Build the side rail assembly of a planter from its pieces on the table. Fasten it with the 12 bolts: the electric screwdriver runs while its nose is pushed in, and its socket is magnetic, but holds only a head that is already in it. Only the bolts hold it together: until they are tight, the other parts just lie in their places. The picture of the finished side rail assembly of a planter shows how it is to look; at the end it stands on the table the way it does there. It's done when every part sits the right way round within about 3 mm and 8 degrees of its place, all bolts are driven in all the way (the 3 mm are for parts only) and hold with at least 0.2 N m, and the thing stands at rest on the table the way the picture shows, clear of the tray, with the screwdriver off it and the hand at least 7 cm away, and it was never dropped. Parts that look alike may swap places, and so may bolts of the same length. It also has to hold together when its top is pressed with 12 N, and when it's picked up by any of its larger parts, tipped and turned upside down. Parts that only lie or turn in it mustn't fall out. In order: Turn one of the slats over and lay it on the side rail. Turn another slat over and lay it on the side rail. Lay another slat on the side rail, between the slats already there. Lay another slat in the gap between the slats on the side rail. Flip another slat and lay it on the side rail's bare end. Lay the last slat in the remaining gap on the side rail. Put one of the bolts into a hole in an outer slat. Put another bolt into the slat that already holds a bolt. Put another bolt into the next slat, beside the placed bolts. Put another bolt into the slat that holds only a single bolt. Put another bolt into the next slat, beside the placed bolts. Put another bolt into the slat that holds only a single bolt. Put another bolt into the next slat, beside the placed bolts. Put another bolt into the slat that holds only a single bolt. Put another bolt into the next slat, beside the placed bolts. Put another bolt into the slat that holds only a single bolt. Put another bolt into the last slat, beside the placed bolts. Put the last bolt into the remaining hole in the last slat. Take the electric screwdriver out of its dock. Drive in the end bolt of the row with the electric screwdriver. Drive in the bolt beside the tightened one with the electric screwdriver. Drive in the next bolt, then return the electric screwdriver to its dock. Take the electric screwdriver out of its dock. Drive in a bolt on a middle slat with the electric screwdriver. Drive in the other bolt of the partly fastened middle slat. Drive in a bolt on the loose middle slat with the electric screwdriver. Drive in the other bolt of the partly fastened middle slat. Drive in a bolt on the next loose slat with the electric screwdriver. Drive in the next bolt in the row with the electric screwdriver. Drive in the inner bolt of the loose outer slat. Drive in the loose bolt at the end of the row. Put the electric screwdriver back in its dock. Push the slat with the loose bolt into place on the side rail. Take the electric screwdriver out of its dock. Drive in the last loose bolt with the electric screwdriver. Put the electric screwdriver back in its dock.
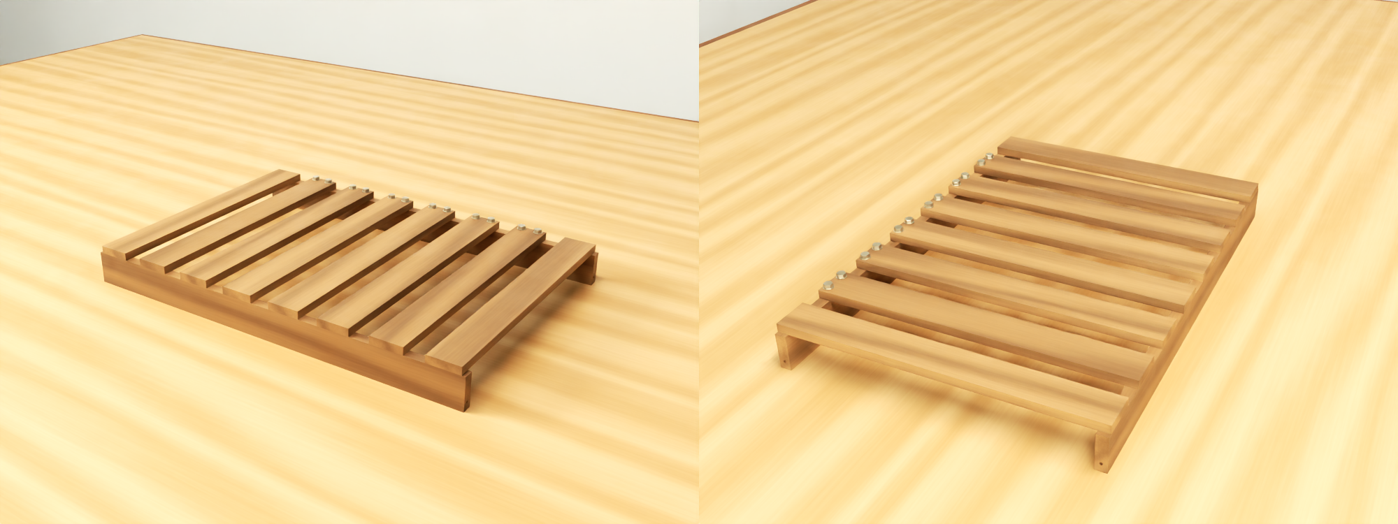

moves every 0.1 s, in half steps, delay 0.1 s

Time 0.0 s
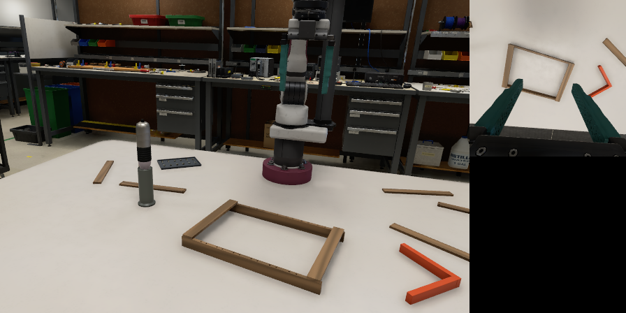C518 R540524441500600500596500472080

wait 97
R503496500
R511488500500496500500
R527494501500490500500
R547512501500484500500
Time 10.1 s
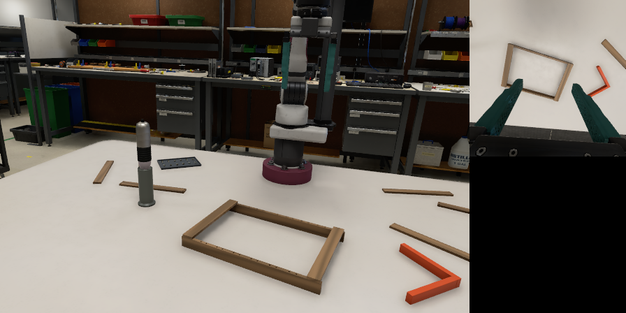C518 R543523441500600500597500475080

R564530500500480500500
R581544500500476500500
R588552501500472497500
R588552504500472497500
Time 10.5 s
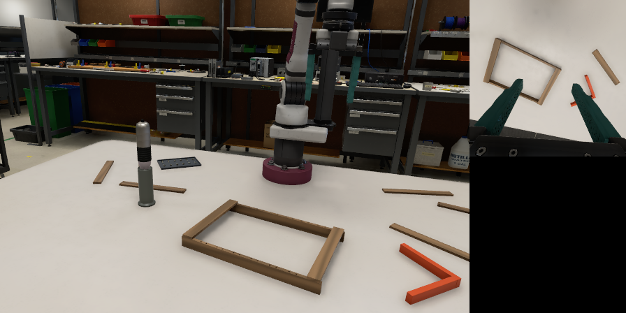C518 R560532441499600500600501493080

R586550509500472497500
R588552513500472497500
R591554516500474497500
R594554516500474497500
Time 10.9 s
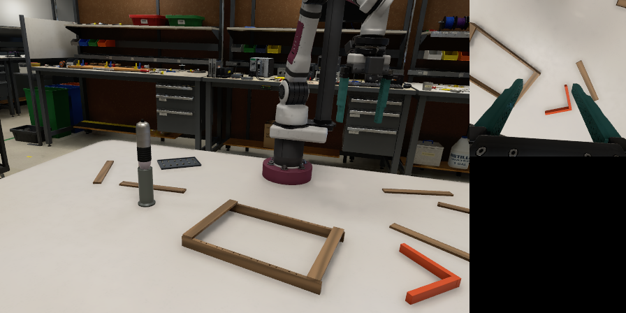C518 R580544444499600501599501514080

R589552517500474497500
R585550518500474497500
R582552521500474497500
R581558526500474497500
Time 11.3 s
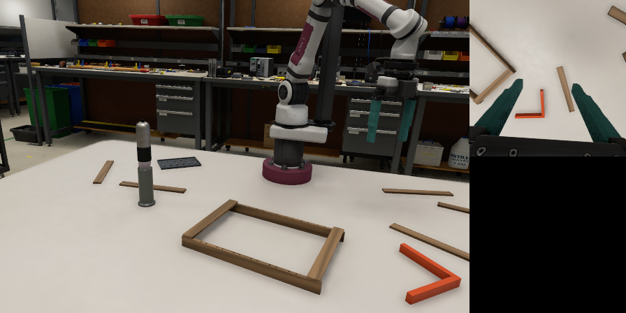C518 R599555448499600501594501533080

R582558530500474497460
R583556533500476497460
R581554534500476497460
R578554531500474497473
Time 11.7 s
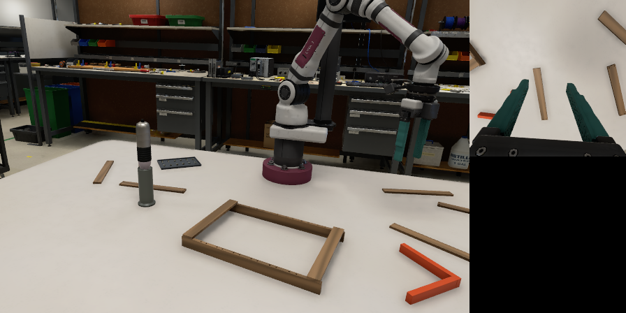C518 R616568455498600501586501550047

R578556534500474497500
R578558543500476497500
R574558544500476497500
R570556540501476496500
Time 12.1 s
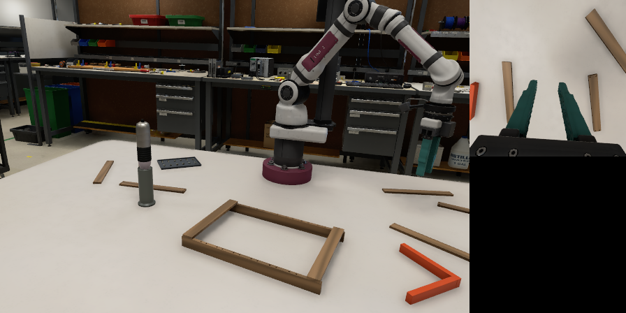C518 R633581464498600500575501566034

R568556539501476496500
R569556541500476497500
R564556540500478497500
R557558536500482497500
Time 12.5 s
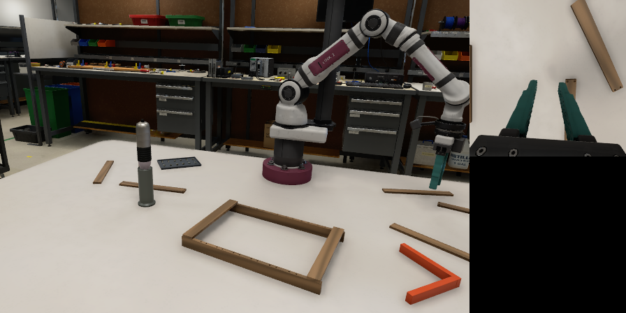C518 R649595474498600500561501579034

R546554528500484497500
R531546522500488497500
R520534517500494497500
R511524508500496497500
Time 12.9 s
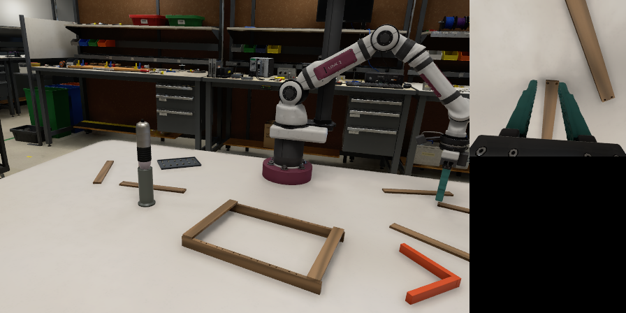C518 R655603478499600500555501583034

R504516504
hold
hold
hold
hold
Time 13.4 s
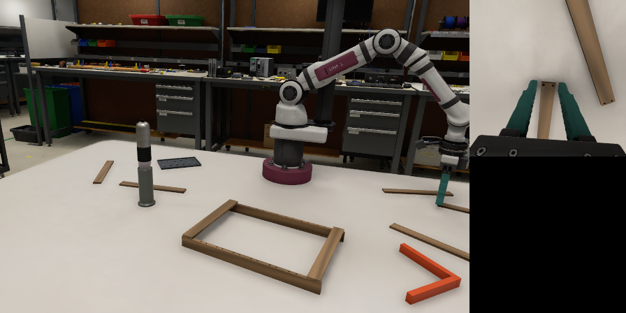C518 R656605479500600500554500584034

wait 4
R501502499
R504504499
R504512499
R503518500
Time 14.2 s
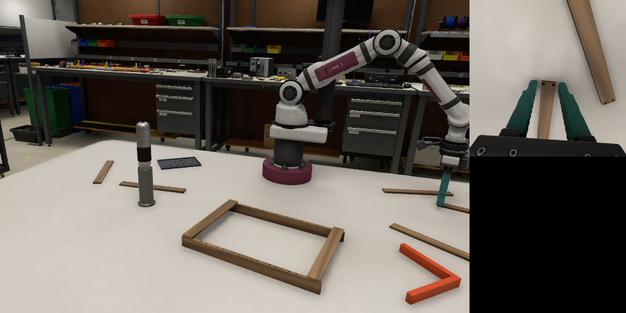C518 R656606479499600500554500584034

R500514500
R500504500
hold
R500502500500500500497
hold
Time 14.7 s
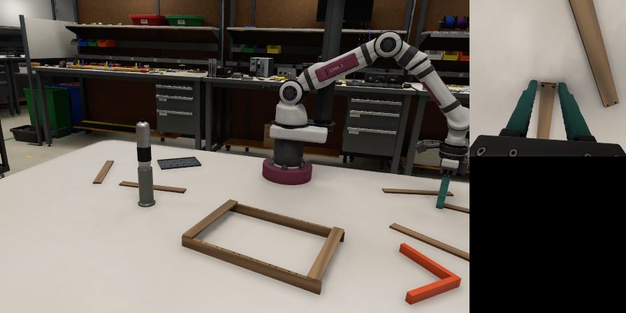C518 R656608479500600500554500584034

hold
R500502500500500500497
hold
R500502500500500500497
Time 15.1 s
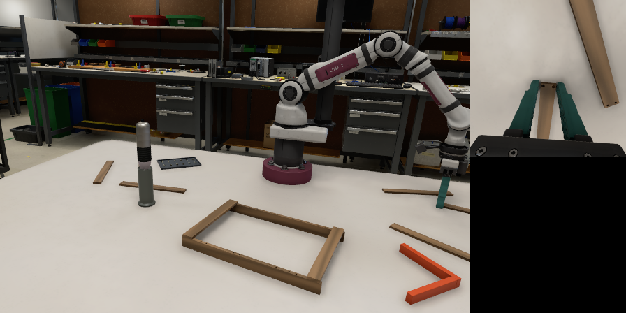C518 R656608479500600500554500584029

hold
R500502500500500500497
hold
R500502500500500500497
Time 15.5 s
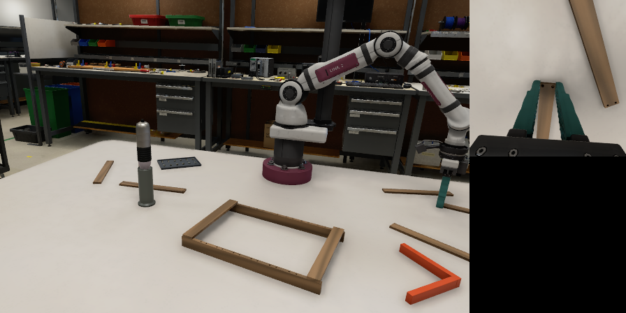C518 R656608479500600500554500584024

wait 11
R500494500
R501480501
R503458500500502500500
R503434500501504499500
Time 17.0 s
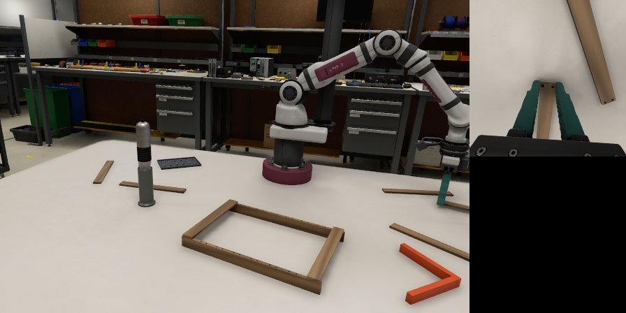C518 R657603479500600500555500583024

R499414501506506497500
R489404503510512493500
R479402499517520488500
R467404493525530485500
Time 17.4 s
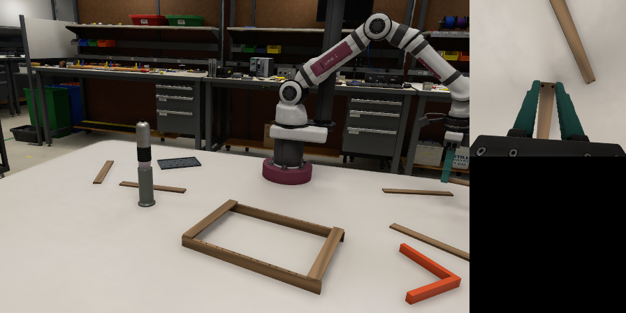C518 R655583479507600507562490578024

R463414492534540483500
R463430492538544481500
R463442492541544481500
R463454495542544480500
